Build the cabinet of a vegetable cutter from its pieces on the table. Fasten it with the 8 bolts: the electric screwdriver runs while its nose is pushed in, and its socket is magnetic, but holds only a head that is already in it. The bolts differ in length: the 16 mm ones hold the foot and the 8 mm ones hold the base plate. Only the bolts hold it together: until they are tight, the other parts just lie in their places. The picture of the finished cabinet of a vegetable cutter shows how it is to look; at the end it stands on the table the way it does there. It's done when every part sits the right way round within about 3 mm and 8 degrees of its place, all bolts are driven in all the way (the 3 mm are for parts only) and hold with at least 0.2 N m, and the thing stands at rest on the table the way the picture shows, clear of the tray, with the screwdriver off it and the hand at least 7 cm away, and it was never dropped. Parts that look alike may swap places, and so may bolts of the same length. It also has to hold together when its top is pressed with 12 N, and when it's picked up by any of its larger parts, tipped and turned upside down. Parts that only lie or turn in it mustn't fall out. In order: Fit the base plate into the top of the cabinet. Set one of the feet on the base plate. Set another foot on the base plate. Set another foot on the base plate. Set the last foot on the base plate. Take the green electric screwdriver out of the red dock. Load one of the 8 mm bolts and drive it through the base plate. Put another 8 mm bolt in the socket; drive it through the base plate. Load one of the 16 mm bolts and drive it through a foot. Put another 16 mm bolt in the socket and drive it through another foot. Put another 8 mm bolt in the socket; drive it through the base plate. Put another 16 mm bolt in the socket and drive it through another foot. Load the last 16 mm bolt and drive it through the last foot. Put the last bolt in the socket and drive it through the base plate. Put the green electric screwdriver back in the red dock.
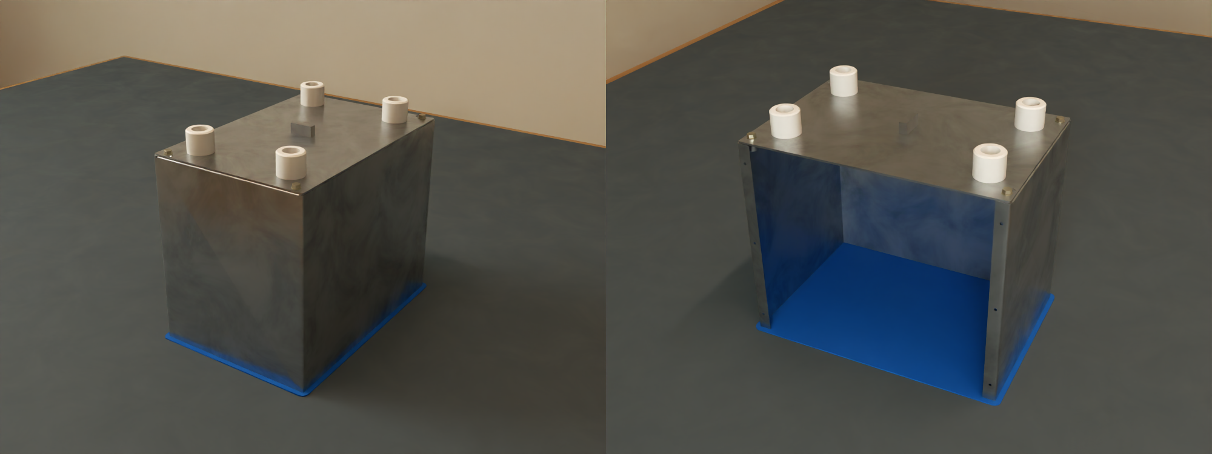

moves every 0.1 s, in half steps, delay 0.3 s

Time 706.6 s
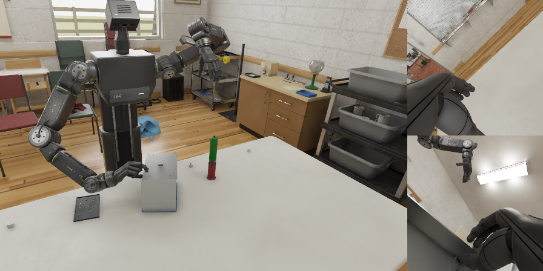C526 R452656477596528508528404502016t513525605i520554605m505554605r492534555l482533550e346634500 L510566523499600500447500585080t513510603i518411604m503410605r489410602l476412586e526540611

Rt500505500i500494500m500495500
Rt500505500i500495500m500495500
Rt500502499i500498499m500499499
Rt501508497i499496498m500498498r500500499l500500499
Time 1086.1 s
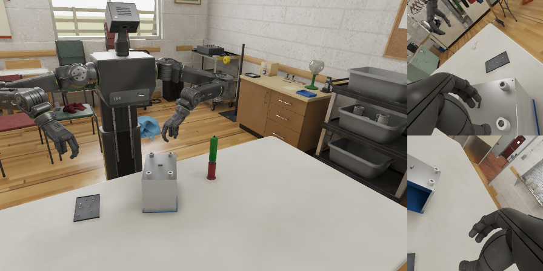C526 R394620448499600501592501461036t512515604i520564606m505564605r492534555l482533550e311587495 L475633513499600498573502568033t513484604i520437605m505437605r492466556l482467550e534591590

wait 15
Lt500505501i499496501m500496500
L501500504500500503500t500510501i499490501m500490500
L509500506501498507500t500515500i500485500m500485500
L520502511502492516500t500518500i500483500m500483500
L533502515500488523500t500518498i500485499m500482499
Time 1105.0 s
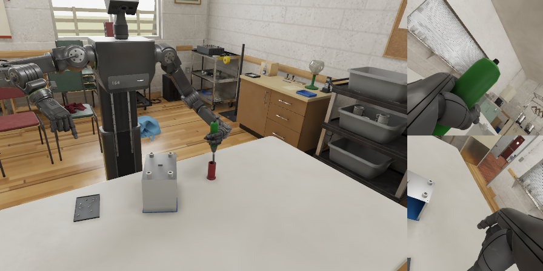C526 R395601448499600501592501461061t513490603i513589604m505537563r492534555l482533550e311568495 L514637529415493448448523583000t513454598i517432608m503464603r490441602l477441592e493624623

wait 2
Lt501490495m501503499
Ll500499500
hold
Lt499489494i500503500m500505498r500501500l500501500
Ll500502500
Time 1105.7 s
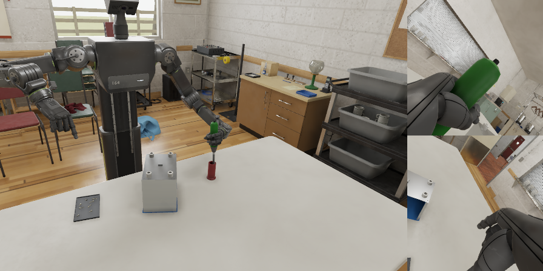C526 R395601448499600501592501461061t513490603i513589604m505537563r492534555l482533550e311568495 L514637529415493448448523583000t513453598i517432608m503464602r490441602l477441592e493624623

hold
hold
Lt501489495l500499500
hold
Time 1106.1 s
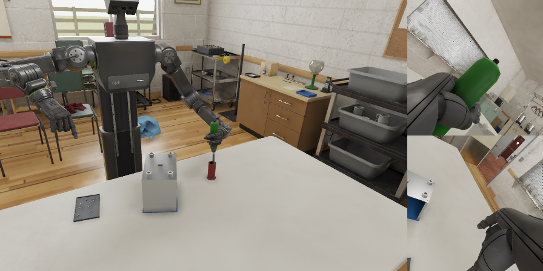C526 R395601448499600500592501461061t513490603i513589604m505537563r492534555l482533550e311568495 L514637529415493448448523583000t514454598i517433608m503464603r490442602l477442592e493624623

hold
Lt501488494
Ll500501500
hold
hold
Ll500499500
hold
hold
Ll500501500
hold
hold
Ll500499500
hold
hold
Li500503500l500501500
hold
hold
Ll500499500
hold
hold
Ll500501500
hold
hold
Ll500499500
hold
Lm501503498
Ll500501500
hold
hold
Lt501488494l500499500
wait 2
Ll500501500
Lm501503499
hold
Ll500499500
Lm499504498
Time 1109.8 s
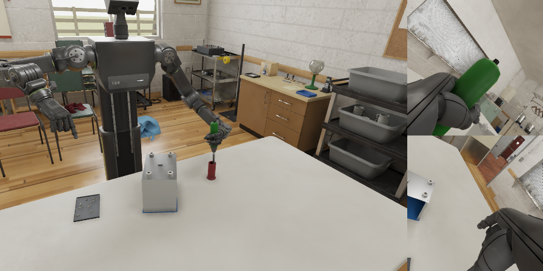C526 R395601448499600501592501461061t513490603i513589604m505537563r492534555l482533550e311568495 L514637529415493448448523583000t514454598i517433608m504464603r490442602l477442592e493624623

hold
Ll500501500
Lm500504498
hold
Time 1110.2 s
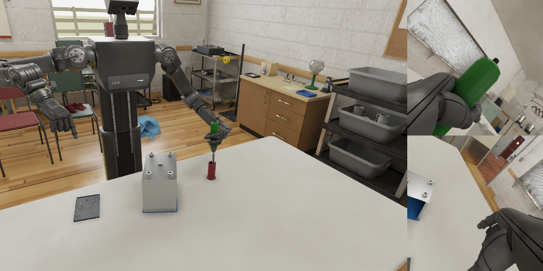C526 R395601448499600500592501461061t513490603i513589604m505537563r492534555l482533550e311568495 L514637529415493448448523583000t515454599i517433608m504464604r490442602l477441592e493624623

Ll500499500
hold
hold
Ll500501500
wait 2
Ll500499500
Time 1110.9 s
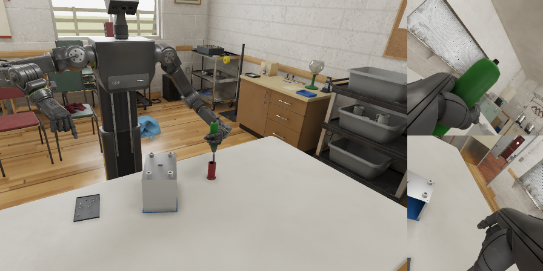C526 R395601448499600501592501461061t513490603i513589604m505537563r492534555l482533550e311568495 L514637529415493448448523583000t513454598i517433608m503464603r490442602l477442592e493624623

hold
hold
Ll500501500
hold
hold
Ll500499500
hold
hold
Ll500501500
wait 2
Ll500499500
hold
L500496503
L500494503l500501500
L500490503
L499482501
L499470501l501500500
L497452500l500499500e494498511
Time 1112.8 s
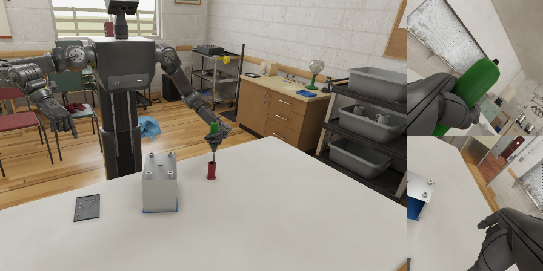C526 R395601448499600501592501461061t513490603i513589604m505537563r492534555l482533550e311568495 L514637529415493448448523583000t513454598i517433608m503464603r490442602l476441592e493624623

L494432500
L487412496501498499500l500501500
L473400488
L452396475501498501500
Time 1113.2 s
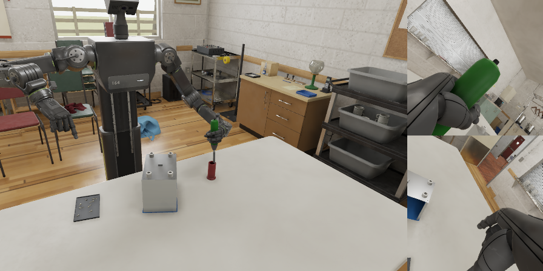C526 R395601448499600501592501461061t513490603i513589604m505537563r492534555l482533550e311568495 L514633529415493448448522583000t513454598i517433608m503464603r490442602l477442592e494624624

L432402464501496501500l500499500
L415416453
L402432446501496501500m501503499
L395444439m501504499l500501500e511500486
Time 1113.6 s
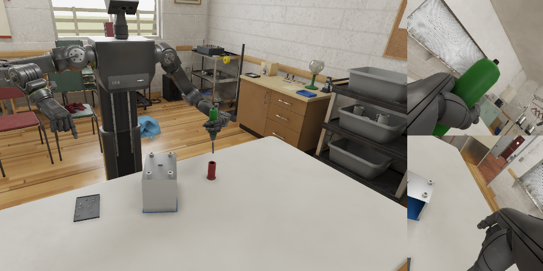C526 R395601448499600501592501461061t513490603i513589604m505537563r492534555l482533550e311568495 L511619526415494448448522582000t513454598i517433608m503464603r490442602l477442592e494622629

L389452436500496503500
L386460433m501505498
L382466432501496501500m501505497l500499500e541494450
L381472430
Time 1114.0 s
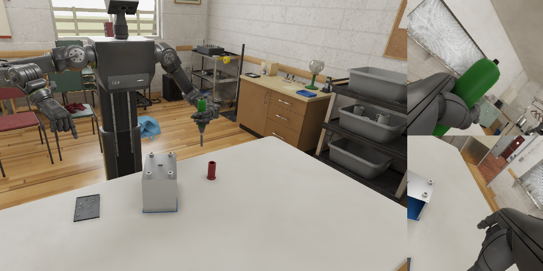C526 R394601448499600500592501461061t513490603i513589604m505537563r492534555l482533550e311568495 L498608519416494446446521582000t513454598i517433608m503464604r490442602l477441592e494621629

L381476430503498500500m500504498
L379480432501498501500t498487493m499503498l500501500e602448390
L382486435
L385496435504496499500t500488494m500504498
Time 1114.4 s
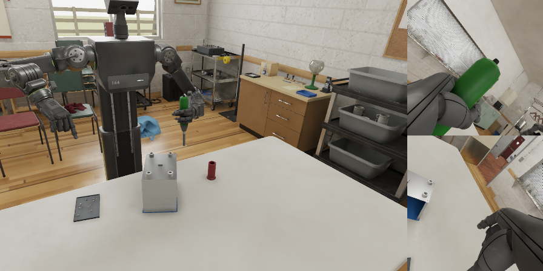C526 R394601448499600500592501461061t513490603i513589604m505537563r492534555l482533550e311568495 L477601505417492445445519581000t516454599i517434608m505464604r490442602l477442592e499621621

L386502433506496497500m500504499l500499500
L383504433
L383506433504498499500m501504498
L381510436504498499500l500501499
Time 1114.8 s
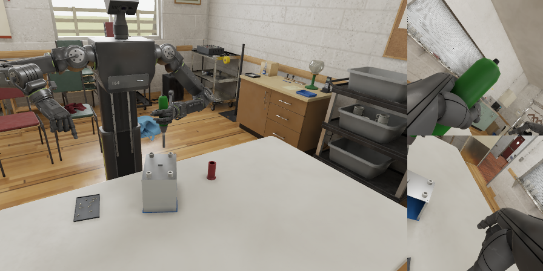C526 R395601447499600501592501461061t513490603i513589604m505537563r492534555l482533550e311568495 L457597493418490444443518580000t515453598i517433608m504463604r490442602l477442592e512615602

L386514439504496499500t498488493
L396518446504496499500l500501500
L418520455504496499500
L443516469t498489494i501502500l500499500
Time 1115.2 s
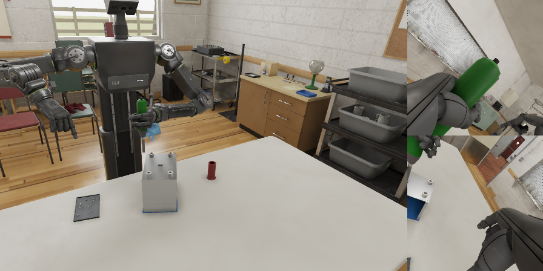C526 R394601447499600501592501461061t513490603i513589604m505537563r492534555l482533550e311568495 L438598482419490443442516580000t515454599i517433608m505463604r490442602l477441592e506617582

L469512483
L486506494
Lt498480493i500509497m499507498r500505500l500502500
Lr500508500
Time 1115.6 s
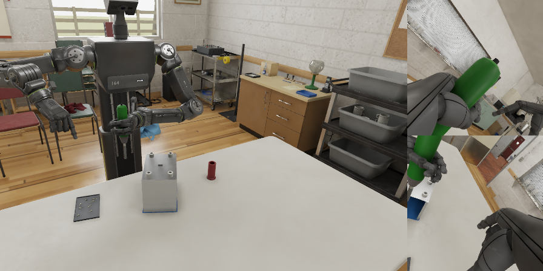C526 R394601447499600501592501461061t513490603i513589604m505537563r492534555l482533550e311568495 L423601473420491441440514579000t515453598i517434608m505463604r490442602l477442592e495621571

R500498503 L499498501t499479491m499508497
Lt500474486m499505498
Lt500471484i500504499m499506497l500501500
Lm500507497
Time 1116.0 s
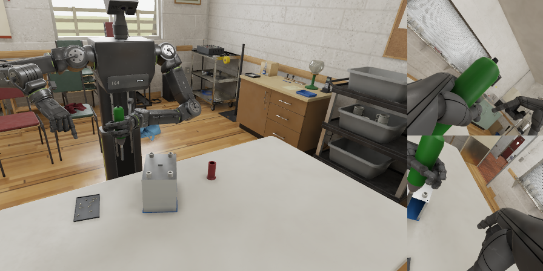C526 R394601448499600501592501461061t513490603i513589604m505537563r492534555l482533550e311568495 L422602472420491441440514579000t515456602i517438606m505461606r490446602l477443591e493621570

Lt501474486m501509496
B500498500
Ll501501500 B501491502
B501483504
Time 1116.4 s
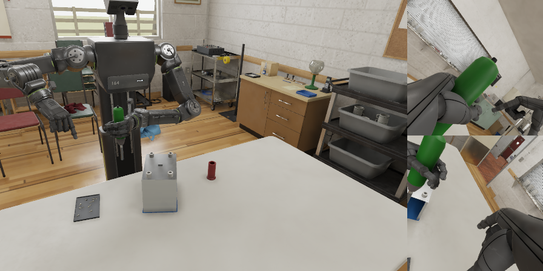C526 R394601447499600501592501461061t513490603i513589604m505537563r492534555l482533550e311568495 L421603472420491441440514579000t513455602i517436604m503459606r490450602l477444591e493621569

B502481505
B501487503
hold
Lm499511495
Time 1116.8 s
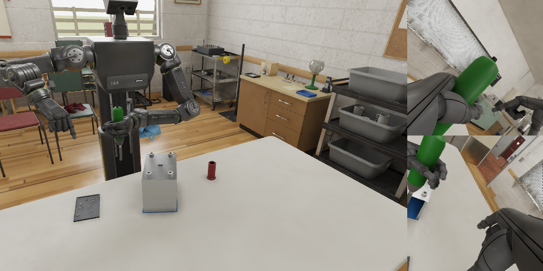C526 R393600446499600500592501461061t513490603i513589604m505537563r492534555l482533550e309568493 L420602471420491440440514578000t515456602i517436604m506458607r490450602l477444591e490621568

Li501505500
L504496507500500500500
Lt501474485i501506500m502511495
hold
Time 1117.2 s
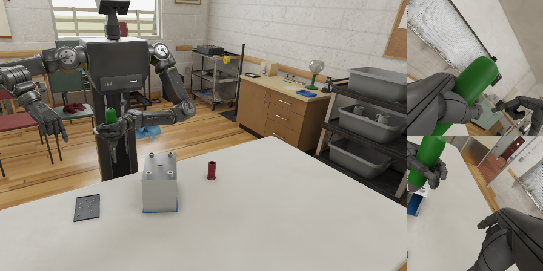C526 R390601443499600501592501461061t513490603i513589604m505537563r492534555l482533550e307568490 L417603468421492440439514578000t515455602i517436604m505458607r490450602l477444591e488621566

Lm503511495
Lt502476487m503511495
Lm503512495
hold
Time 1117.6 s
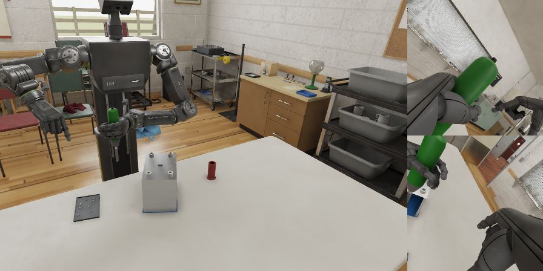C526 R390601443499600501592501462061t513490603i513589604m505537563r492534555l482533550e307568490 L417603468421491440439514578000t513454601i517435604m501459606r489450602l477444591e487621566

Lt502475486
hold
Lm501513494
hold
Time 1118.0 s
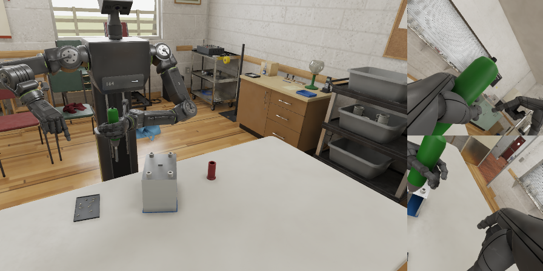C526 R391601443499600500592501462061t513490603i513589604m505537563r492534555l482533550e307568490 L417602468421491440439514578000t513455602i518435604m503458607r490450602l477444591e488621566

Lm501513493
hold
hold
hold
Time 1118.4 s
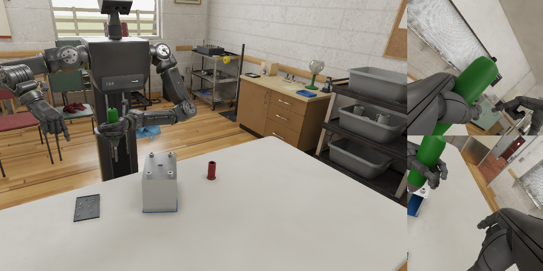C526 R390601443499600501592501462061t513490603i513589604m505537563r492534555l482533550e307568490 L417602468421491440439514578000t514455602i518435604m504458607r490450602l477444591e488621566

hold
hold
Ll500501500
hold
Lm501513494
hold
hold
Lm501514493
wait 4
Lm501514492
hold
hold
Ll500501500
hold
hold
hold
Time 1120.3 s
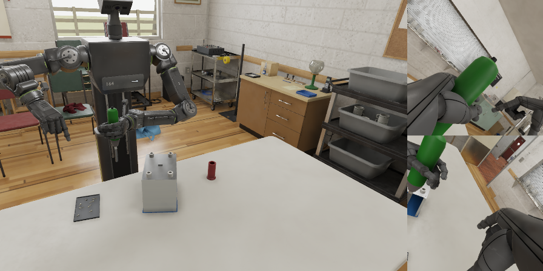C526 R390601443499600501592501462061t513490603i513589604m505537563r492534555l482533550e307568490 L417602468421491440439514578000t514455602i518435604m503460605r490450602l477445592e488621566

hold
hold
Ll501501500
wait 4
R500500506t500508501i500495502 Ll500501500
R500502506500504500500t500512497i500490500
R500514511501510499500t500515490i500489496
R500530517504518499500t500513487i500489490 Li500507500
R497550525508528497500t500511489i500489487
R495568531510538496500t500511495i500490491
R492582537510544496500t501511498i501490495
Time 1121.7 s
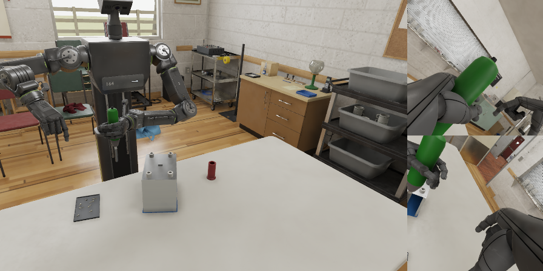C526 R390601444499600501592501460043t513502601i513579604m505537563r492534555l482533550e306567490 L417602468421491440439514578000t514455602i518435604m503460605r490450602l477445592e488621566

R490592541510548493500t501512500i501490499
R491596547508548491500i501488500 Ll500501500
R491598550510548490500i501489501
R492600551510548490500i500495500
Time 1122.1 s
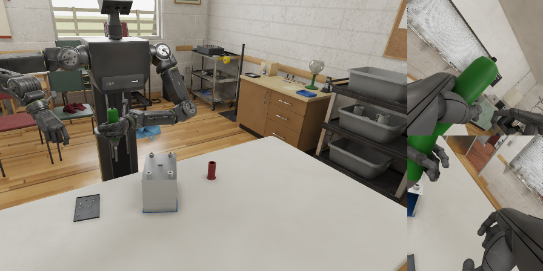C526 R390612448502600506582502443023t513516591i513566592m505537563r492534555l482533550e304560493 L417602468421491440439514578000t514455602i517435605m503460605r490450602l477445592e488621566

R492602551510548490500t500503500i500496500 Lt501475486l500502500
R493604552507550490500t500499498i501494497m500500499
R492606551507550490500t501507495i503486493m500500497r500500498l501500498
R492606551504550490500t502516491i504482488 Ll501502499
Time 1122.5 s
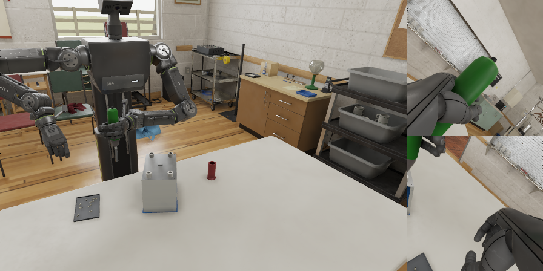C526 R388628455509599510564502423008t514524591i515553592m505537563r492534555l482533550e303558494 L417602468421491440439514578000t514455602i517435605m503460605r490450602l476446592e488621566

R492606551504550490500t502516492i503486491m500500497r500500497
R492604551504550490500t499497504i498510506m500500502r500500502l500500501
R491602550504550490500i498510505m500500502r500500502
R491600547503552491500 Lm501513493
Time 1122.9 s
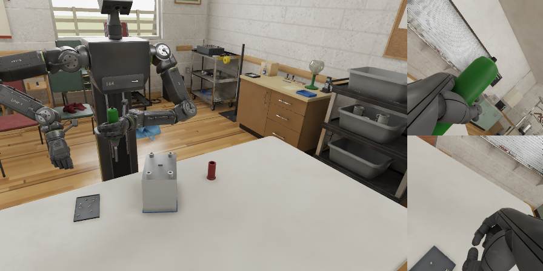C526 R388644462516598511543503410000t515528588i517544588m505537561r492534554l482533549e303570495 L417602468421491440439514578000t514455602i517435605m503460605r490450602l476447592e488621566

R491596547500552492500t500497501m500500501l500500501
R492592545500552492500
R492588543499550493500
R493584538499550493500
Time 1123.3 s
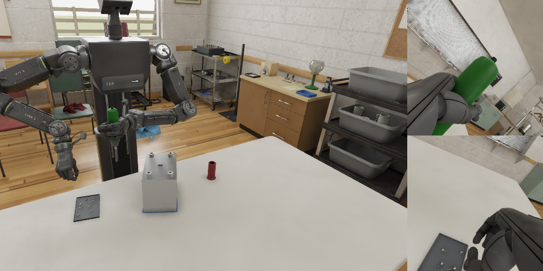C526 R386661469525597508516504401001t514529590i516549591m505537561r492534555l482533549e304587501 L417602468421491440439514578000t514455602i517435605m503460605r490450602l477448591e488621566

R495578534497550494500e536582569
R497570531497550494500
R499560527496548496500
R499550521494542497500
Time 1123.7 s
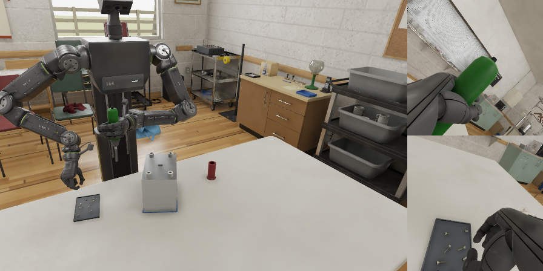C526 R385678476531595499484504401003t515528590i515551591m505536562r492534555l482533550e308604513 L417602468421491440439514578000t514455602i517435605m504460605r490450602l477448591e488621566

R499538516494534497500
R500526508496524499500
R499516504
R500508503
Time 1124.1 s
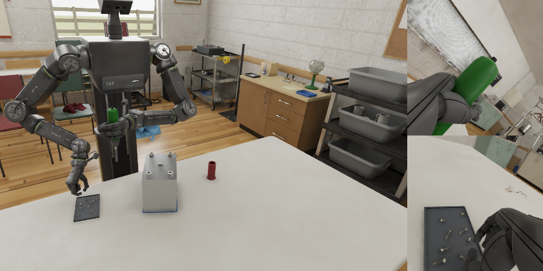C526 R384689480532594489458504410003t515528590i515551591m505536562r492534555l482533550e314615523 L417602468421491440439514578000t514455602i517435605m504460605r490450602l477448591e487621566

hold
Lm501514493
hold
hold
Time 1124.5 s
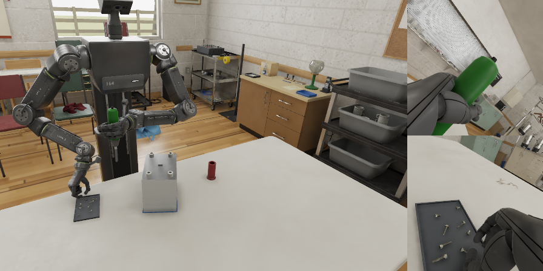C526 R384693481532593484448502414003t515528590i515551591m505536562r492534555l482533550e317619527 L417602468421491440439514578000t514455602i517435605m504460605r490450602l477448591e487621566

hold
hold
Lm502514492
hold
hold
Lt501475486m502514492
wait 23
R501502501
R504508501
R508518500
R508524500
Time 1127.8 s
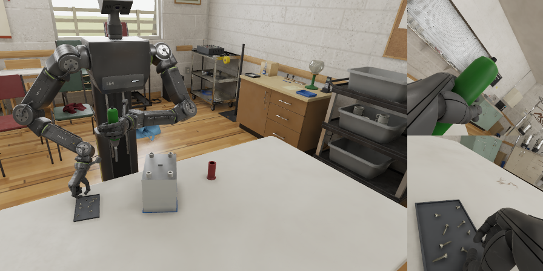C526 R384693481531593484448502414003t515528590i515551591m505536562r492534555l482533550e318619527 L417602468421491440439514578000t513455602i517435605m503461604r490450602l477448591e487621566

R506526500
R503522503e511510497
R501516501
R501510501
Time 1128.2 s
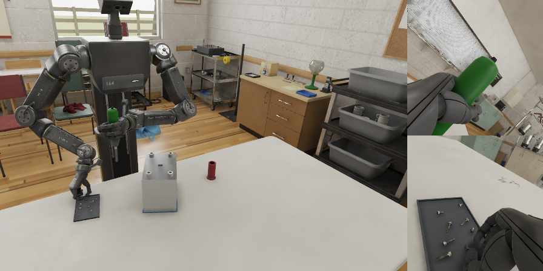C526 R385697480532593484448502414003t515528590i515551591m505536562r492534555l482533550e319620528 L417602468421491440439514578000t513455602i517435605m503461604r490450602l477448591e487621566

hold
hold
Ri500501501
Rt499499502i499501502
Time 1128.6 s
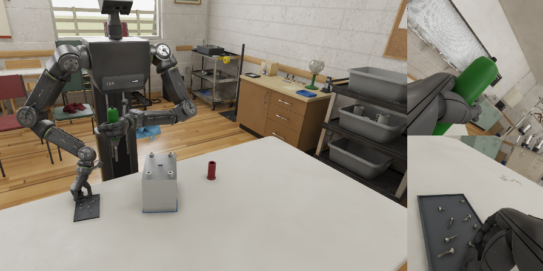C526 R386699480531593483448502414003t515528590i515551591m505536562r492534555l482533550e321621527 L417602468421491440439514578000t513455602i517435605m503461604r490450602l477448591e487621566

hold
hold
hold
Ri499501502
Lm502514492
hold
Ri499502502
hold
Rt499499502 Lm502514492l499500500
hold
hold
Rt499498502i499502502 Ll501501500
hold
hold
hold
Ri499503502
Li500508500
Rt499497502
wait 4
Ri499503503
hold
hold
Rt499496502
hold
Ri499504502
hold
hold
Lm502514493
Ri499505503
hold
Rt500496503 Lm502514492
hold
hold
Rt499496503 Lm502514492
hold
hold
Ri499505503
Rt499497502i499503502
Rt500499500i500500501
Rt500503499i500497499m500500499r500500499l500500499
Rt500505498i501495498m500500497r500500497l500500498
hold
Rt500504499i501496499m500500497l500500498
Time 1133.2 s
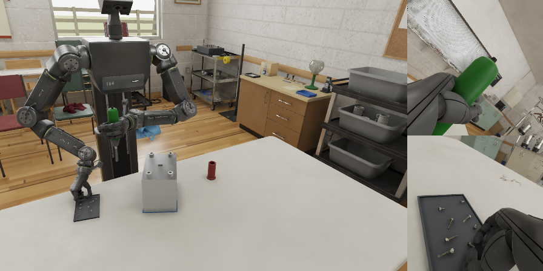C526 R386699480531593483448502414003t515528590i515551592m505536562r492534555l482533550e321622527 L417602468421491440439514578000t513455602i517435605m503461604r490450602l477448591e488621566

Rm500500497r500500498l501500498 Lt500475486
Rt499503500i500498500r500500498
Ri500498500m500500497r500500498l500500498
Rt499503500r500500498l500500498
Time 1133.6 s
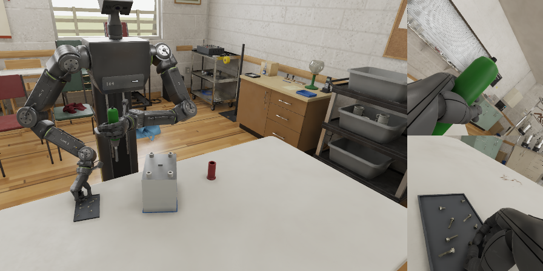C526 R386699480532593484448502414000t516532588i516546589m505536559r492534552l482533548e321622527 L417602468421491440439514578000t513455602i517435605m503461604r490450602l477448591e488621566

Rm500500498r500500498
Ri500497499m500500498l500501498
Rm500501498r499501498
hold
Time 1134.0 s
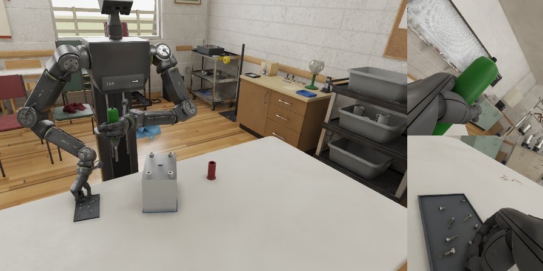C526 R386699480532593484448502414000t516533589i516545590m505536556r492534550l482533545e321622527 L417602468421491440439514578000t513455602i517435605m503461604r490450602l477448591e488621566

R500500503t499503499m500501499l500501499
R500496503r500501499
R500490503
R500482503i501496499r500501500
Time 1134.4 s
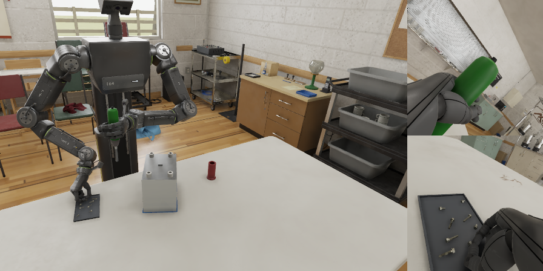C526 R386699480532593483448502414000t516533589i516545590m505537553r492534548l482534543e321622527 L417602468421491440439514578000t513455602i517435605m503461604r490450602l477448591e488621566

R501472501t500504498r500501500
R501472501
R500476500
R500484500i500496498
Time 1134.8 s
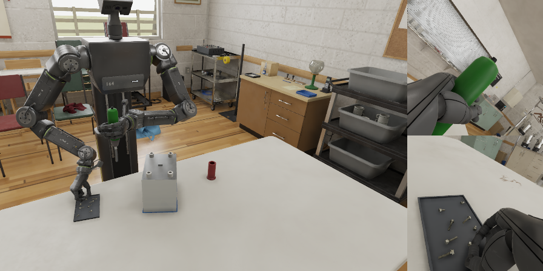C526 R386698480532593484448502414000t515534589i516545590m505538553r492535547l482535543e320621527 L417602468421491440439514578000t513455602i517435605m503461604r490450602l477448591e488621566

Rt501505498
R500496503
hold
hold
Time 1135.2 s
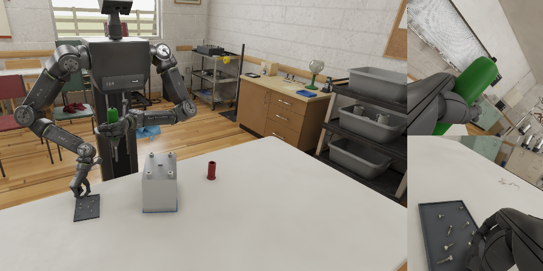C526 R386694480532593484448502414000t515534589i516545591m505538553r492536547l482535543e319620527 L417602468421491440439514578000t513455602i517435605m503461604r490450602l477448591e488621566

hold
Ri501495497
hold
hold
R500496503499500499500
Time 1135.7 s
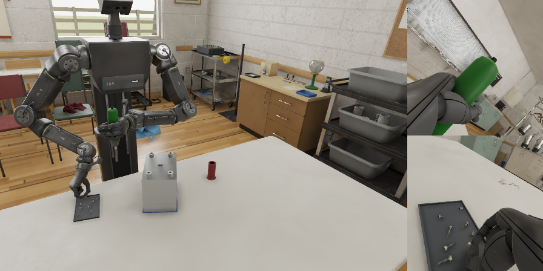C526 R386694480531593484448502414000t515534590i516545591m505538553r492536547l482535543e319620527 L417602468421491440439514578000t513455602i517435605m503461604r490450602l477448591e488621566

R501492504497500497500
R504482504494500492500 L503498503501500501500
R509470503491500486500 L508498500503500503500
R518452504487498476500e480484503 L520498491506498511500
R530438504483498469500 L534500480511496520500
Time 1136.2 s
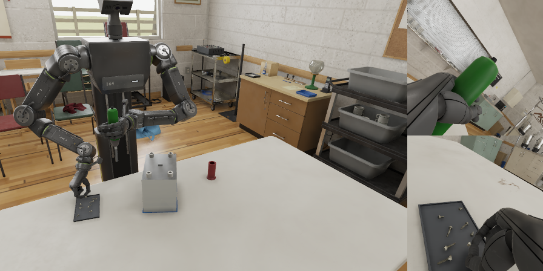C526 R386693480532593483448502414000t515534590i516545591m505538553r492536547l482535543e318620527 L417602468421491440439514578000t513455602i517435605m503461604r490450602l477448591e488621566

R544424504477496463500 L553502468516494530500
R558416501476496459500e492494511 L569502458520492537500
R569410498474496458500 L580502453522492541500
R578408498474496458500 L583502450524492544500
